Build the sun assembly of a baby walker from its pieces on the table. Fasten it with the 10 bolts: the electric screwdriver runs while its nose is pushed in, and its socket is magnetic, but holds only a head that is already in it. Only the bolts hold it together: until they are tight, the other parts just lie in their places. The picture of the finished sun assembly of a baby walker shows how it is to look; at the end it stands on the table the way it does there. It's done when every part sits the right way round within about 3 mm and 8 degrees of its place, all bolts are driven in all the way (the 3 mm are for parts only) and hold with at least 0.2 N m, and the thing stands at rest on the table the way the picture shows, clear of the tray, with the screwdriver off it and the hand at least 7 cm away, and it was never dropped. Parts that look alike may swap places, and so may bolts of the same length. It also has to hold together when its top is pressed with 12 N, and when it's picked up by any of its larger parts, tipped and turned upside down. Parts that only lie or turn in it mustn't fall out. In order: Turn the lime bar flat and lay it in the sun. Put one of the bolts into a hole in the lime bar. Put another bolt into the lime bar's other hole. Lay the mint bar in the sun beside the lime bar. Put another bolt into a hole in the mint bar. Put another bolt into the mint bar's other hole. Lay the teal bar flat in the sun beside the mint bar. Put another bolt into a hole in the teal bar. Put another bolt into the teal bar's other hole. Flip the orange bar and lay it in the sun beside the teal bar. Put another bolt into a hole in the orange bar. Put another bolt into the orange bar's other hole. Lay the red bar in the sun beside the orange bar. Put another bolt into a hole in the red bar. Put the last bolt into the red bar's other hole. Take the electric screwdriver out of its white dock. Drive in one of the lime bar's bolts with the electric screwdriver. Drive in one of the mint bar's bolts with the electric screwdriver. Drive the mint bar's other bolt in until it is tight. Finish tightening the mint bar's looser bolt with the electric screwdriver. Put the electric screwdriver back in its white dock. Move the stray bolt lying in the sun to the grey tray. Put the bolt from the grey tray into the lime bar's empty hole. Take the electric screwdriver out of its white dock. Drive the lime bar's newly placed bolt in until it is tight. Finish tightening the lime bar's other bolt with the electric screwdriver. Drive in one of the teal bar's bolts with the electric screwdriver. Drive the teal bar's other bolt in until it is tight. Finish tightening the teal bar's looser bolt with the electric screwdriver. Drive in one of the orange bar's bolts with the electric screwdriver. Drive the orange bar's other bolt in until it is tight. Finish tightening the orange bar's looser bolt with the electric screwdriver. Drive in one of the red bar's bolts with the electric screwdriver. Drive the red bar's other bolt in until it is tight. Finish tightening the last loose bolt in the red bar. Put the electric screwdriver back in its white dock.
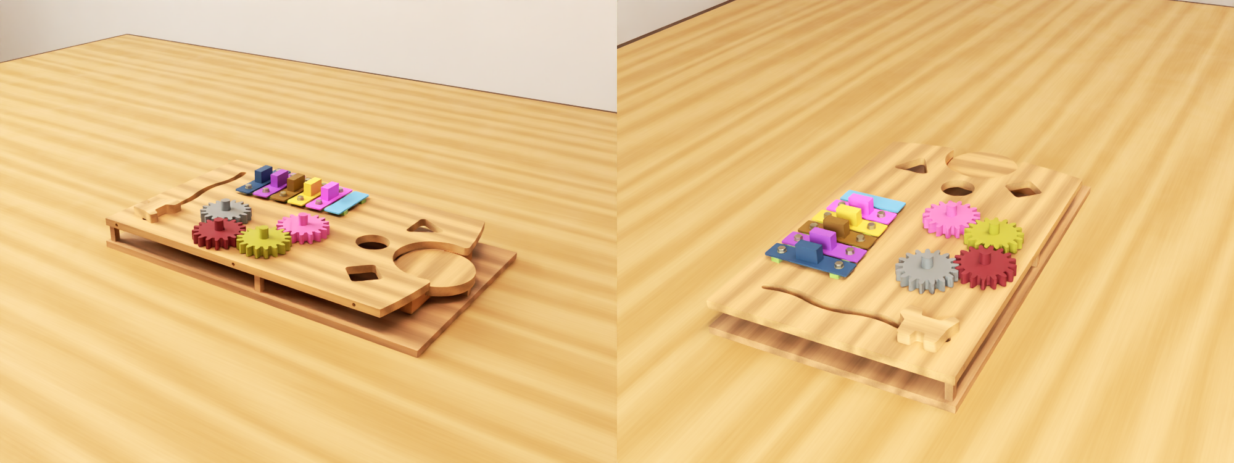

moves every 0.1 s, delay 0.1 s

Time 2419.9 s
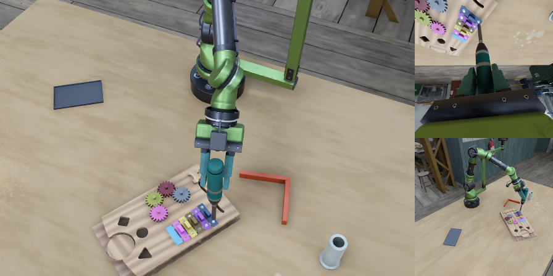C550 R501694380490581442599502485037e505615485

hold
hold
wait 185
R500497500
R500491500
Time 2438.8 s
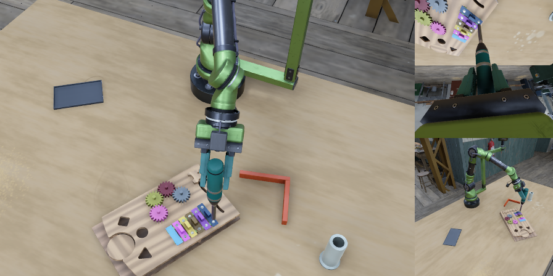C550 R501694380489581442599502485037e505615485

R503485499
R513480495500497500500
R525478490501493501500
R537482486501489502500
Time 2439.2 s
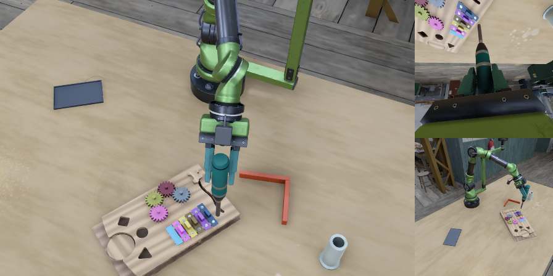C550 R505687379491581442599503489037e505615486

R546488484500487502500
R550490484500486502500
R550490484499486503500
R551490484498486502500
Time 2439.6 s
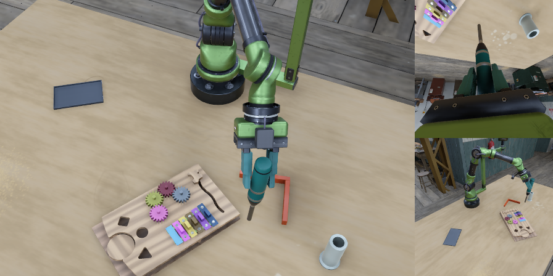C550 R525682371500582442599506508037e507617479

R551489483498486502500
R550486483496485503500
R550487484495485503500
R551494485498489499500
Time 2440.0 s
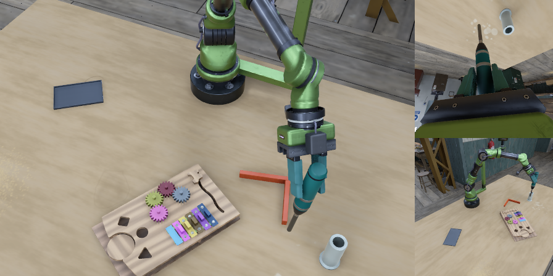C550 R548677364509579440595512530037e511621470

R548505487502493494500
R538520493504497493500
R526532498503499494500
R513540500e500509488
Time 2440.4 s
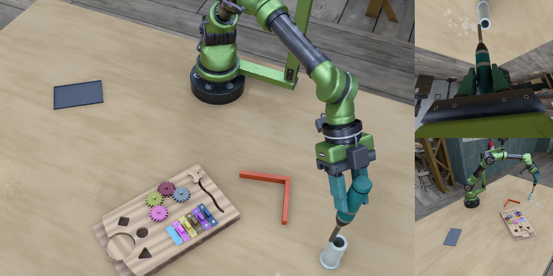C550 R565680359519580443592505538037e517629460

R503544502501500499500
R499537502
R499527501
R500518500
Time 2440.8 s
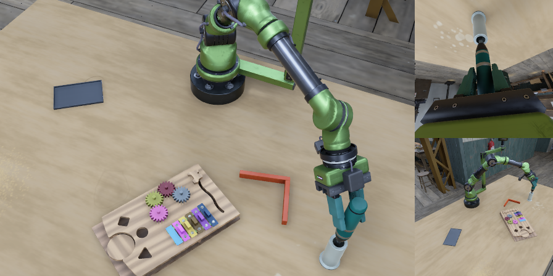C550 R568698359522580445592502539037e517632455

R500511500
R500507500
R500505500
hold
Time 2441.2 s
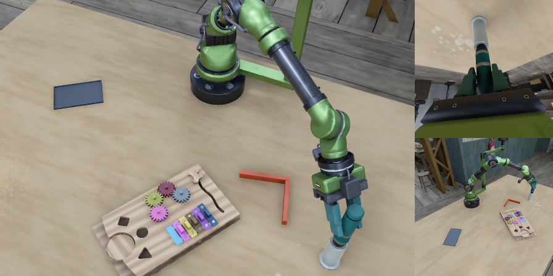C550 R569705359522580445592502539037e518634454

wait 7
R500500500500500500524
hold
hold
hold
hold
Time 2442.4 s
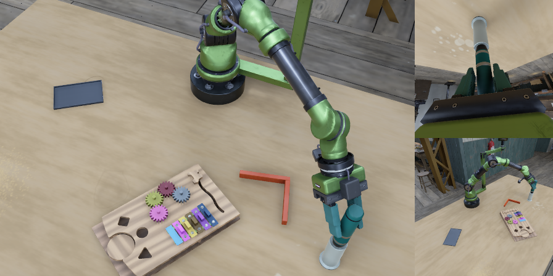C550 R569705359521580445592502539049e518634454

R500501500
hold
hold
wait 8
R499496502
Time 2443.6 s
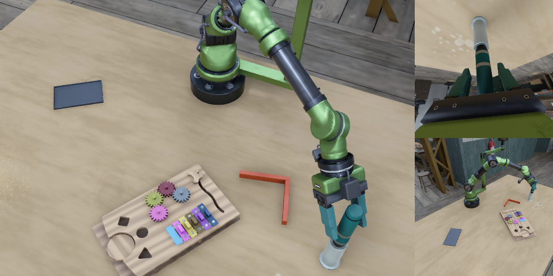C550 R569705359522580445592502539061e518634454

R497491506
R495484512
R493476517
R494475517
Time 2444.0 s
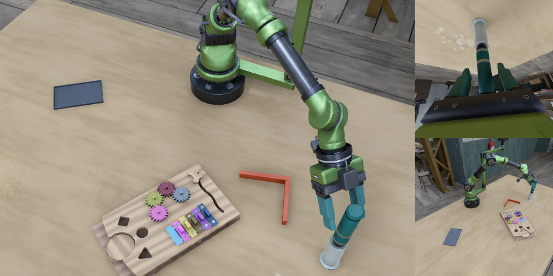C550 R567700363522580445592502539061e516631457

R496480513
R497487508
R498492505
R499496503
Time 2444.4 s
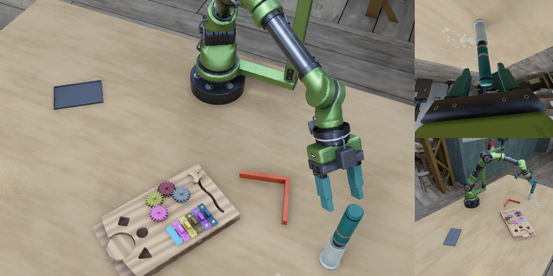C550 R565692368522580445592502539061e514625464

hold
hold
hold
hold
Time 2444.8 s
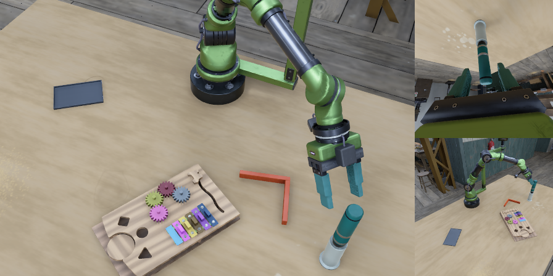C550 R565691369522580445592502539061e514625465

hold
hold
hold
hold
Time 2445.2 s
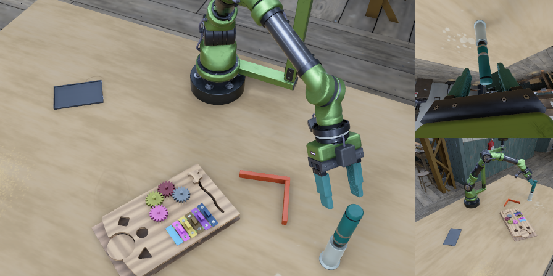C550 R565691369522580445592502539061e514625465

hold
hold
hold
hold
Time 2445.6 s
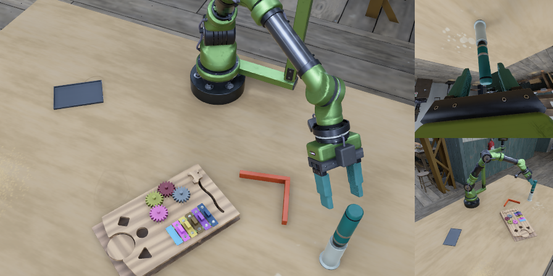C550 R565691369522580445592502539061e514625465

done
